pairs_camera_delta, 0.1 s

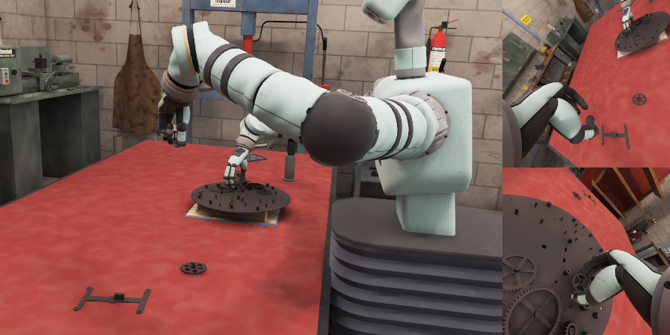R -48 51 1560, -3 97 25, -62 18 -76, 34, tips 13 16 105, 20 63 105, 5 62 105. L -142 -37 880, -5 97 24, 57 23 -79, 7, tips 14 -25 90, 15 -53 91, 5 -37 62. Base. Camera 501, 5 -97 -25

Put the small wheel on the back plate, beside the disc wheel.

R: position x=+0 y=+0 z=+0 grip=-4 thumb thumb_x=+0 thumb_y=+3 thumb_z=+0 index index_x=+0 index_y=-2 index_z=-1 middle middle_x=+0 middle_y=-1 middle_z=+0 | L: position x=+0 y=+0 z=+0 rotation rx=+0.1 ry=+0.0 rz=+0.0 grip=-1 thumb thumb_x=+0 thumb_y=+0 thumb_z=+0 index index_x=+0 index_y=+0 index_z=+0 middle middle_x=+0 middle_y=+0 middle_z=+0 | base forward=+0 left=+0 turn_left=+0.0
